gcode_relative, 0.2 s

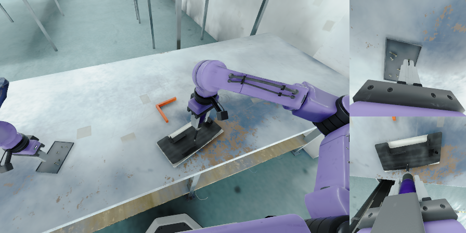R 457 -148 200, 2 0 -100, 50 -86 0, 37. L 470 509 40, 4 -1 -100, 19 98 0, 2. Base. Camera 125 -10 665, 61 -8 -78, -14 -99 0

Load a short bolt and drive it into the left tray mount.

T1 G91 G1 X-2.9 Y-0.5 Z-3.7 A0.0 B0.0 C0.0 S0.7
T2 G91 G1 X0.0 Y0.0 Z0.0 A0.0 B0.0 C0.0 S5.3
